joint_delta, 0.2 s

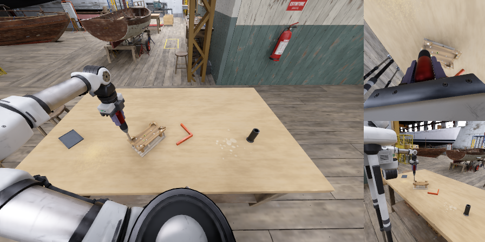R joints -85 113 94 97 67 84 -91, 663 299 259, -1 0 -100, 99 -15 -1, 36. Torso joints 648. Base. Head 0 46. Camera 250 0 680, 69 0 -72, 0 -100 0

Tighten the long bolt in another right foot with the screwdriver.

R501497503500502498500464 B500500500
